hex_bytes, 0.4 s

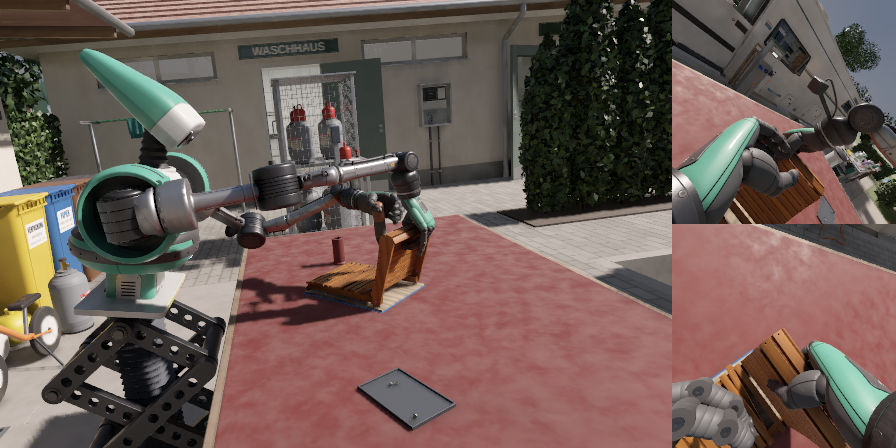R 158 338 1159, -43 86 26, 83 49 -27, 0, tips 30 42 122, 21 52 125, 3 45 124, -11 41 119, -27 84 110. L 115 251 1210, 7 15 -99, -100 -5 -8, 28, tips 17 -24 125, 21 -67 125, 4 -67 125, -12 -68 121, -28 -70 110. Base. Camera 481, -2 22 97, 100 9 0

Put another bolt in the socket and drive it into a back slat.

800800800800800800FFF8008008008008008008007F37FC800800800800800800800800800800800800B9B800800800800800800800800800800800800800800800800800800
